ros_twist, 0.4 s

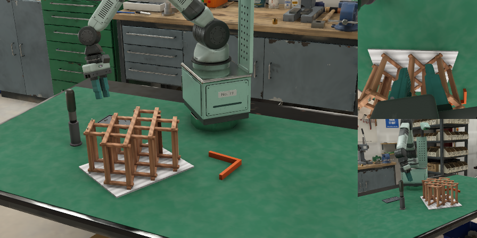R 463 37 206, -7 28 -96, -86 -50 -8, 25. Camera 739 1894 896, -27 -88 -40, -95 31 -3

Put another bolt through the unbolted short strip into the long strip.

twist: {linear: {x: -0.101, y: -0.191, z: -0.038}, angular: {x: 0.51, y: 0.30, z: -0.40}}
gripper: {position: 0.025}
